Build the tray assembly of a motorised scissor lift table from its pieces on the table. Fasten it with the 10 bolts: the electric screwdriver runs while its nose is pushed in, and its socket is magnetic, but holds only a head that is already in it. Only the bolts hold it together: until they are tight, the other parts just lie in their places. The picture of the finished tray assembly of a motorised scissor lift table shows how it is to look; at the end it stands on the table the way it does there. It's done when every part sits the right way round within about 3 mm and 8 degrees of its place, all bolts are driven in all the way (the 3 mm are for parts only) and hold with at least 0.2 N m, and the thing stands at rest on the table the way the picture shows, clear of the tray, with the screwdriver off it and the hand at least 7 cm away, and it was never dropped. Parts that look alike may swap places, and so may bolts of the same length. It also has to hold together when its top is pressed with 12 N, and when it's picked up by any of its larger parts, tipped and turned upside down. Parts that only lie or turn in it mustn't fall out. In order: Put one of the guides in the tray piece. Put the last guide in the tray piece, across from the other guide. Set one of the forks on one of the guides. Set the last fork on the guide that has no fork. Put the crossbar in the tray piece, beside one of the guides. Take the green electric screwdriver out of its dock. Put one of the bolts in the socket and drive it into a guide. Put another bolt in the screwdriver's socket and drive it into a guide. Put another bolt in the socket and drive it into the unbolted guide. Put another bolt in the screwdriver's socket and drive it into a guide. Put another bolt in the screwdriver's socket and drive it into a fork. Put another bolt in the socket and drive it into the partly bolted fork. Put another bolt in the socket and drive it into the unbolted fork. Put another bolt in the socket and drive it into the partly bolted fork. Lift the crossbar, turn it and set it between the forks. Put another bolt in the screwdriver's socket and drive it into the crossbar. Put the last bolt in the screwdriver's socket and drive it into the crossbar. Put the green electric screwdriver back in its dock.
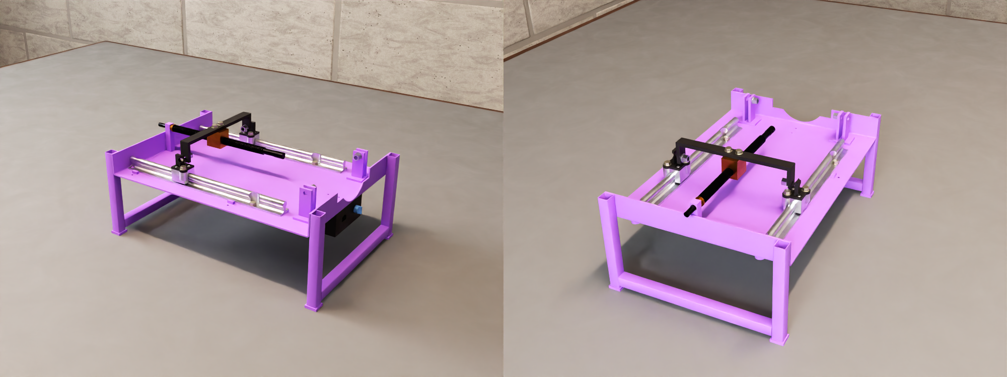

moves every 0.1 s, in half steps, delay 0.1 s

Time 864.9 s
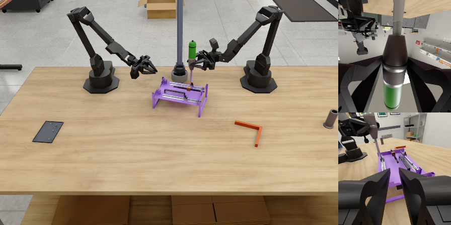C539 R479699580584521450447508415015 L525684572408498462538496408036

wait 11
L498476500
L496480498
L496482498
L496484498498500506500
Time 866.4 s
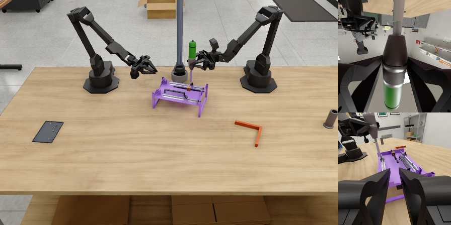C539 R479699580584521450447508415015 L525684571408497462538496408036

L496484500
L496486498498500504500
L496490498
L496490498498500504500
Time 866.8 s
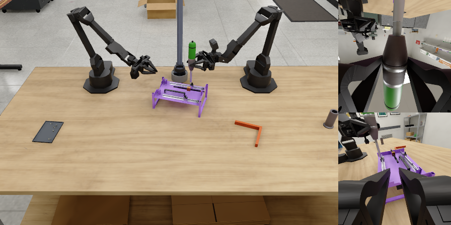C539 R479699580584521450447508415015 L525684571408498462538496408036

L496492498498500502500
L496490498
L496490498
L496488498500500504500
